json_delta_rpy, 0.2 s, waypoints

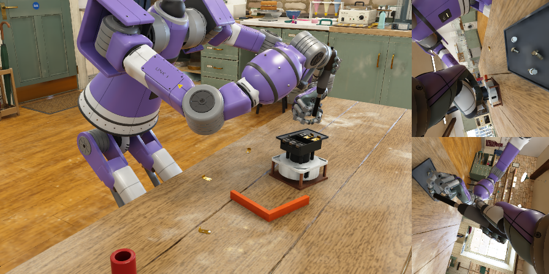R 542 211 1009, 59 70 -42, -74 67 6, 0, tips 65 96 79, 21 36 81, 5 32 72, -11 30 67. L 474 197 849, 64 -65 -41, 70 72 -6, 0, tips 18 -41 105, 19 -53 107, 7 -45 63, -10 -43 56. Base. Camera 883 -948 1254, -53 77 -36, 82 57 0

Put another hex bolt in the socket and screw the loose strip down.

{"right": {"position": {"x": -0.3, "y": -0.5, "z": 0.3}, "rotation": {"roll": -0.1, "pitch": 0.2, "yaw": -0.1}, "thumb": {"thumb_x": -0.6, "thumb_y": -0.7, "thumb_z": 1.7}, "index": {"index_x": 0.0, "index_y": -0.2, "index_z": -1.3}, "middle": {"middle_x": 0.0, "middle_y": 1.0, "middle_z": -3.2}, "ring": {"ring_x": -0.2, "ring_y": 1.1, "ring_z": -3.3}}, "left": {"position": {"x": 6.8, "y": -6.3, "z": 8.1}, "rotation": {"roll": -0.4, "pitch": -0.3, "yaw": 0.0}, "grip": 0.01, "thumb": {"thumb_x": 3.0, "thumb_y": -17.9, "thumb_z": -12.7}, "index": {"index_x": 3.8, "index_y": 15.5, "index_z": -11.8}, "middle": {"middle_x": 0.0, "middle_y": -0.1, "middle_z": 0.0}, "ring": {"ring_x": 0.0, "ring_y": 0.0, "ring_z": -0.1}}}
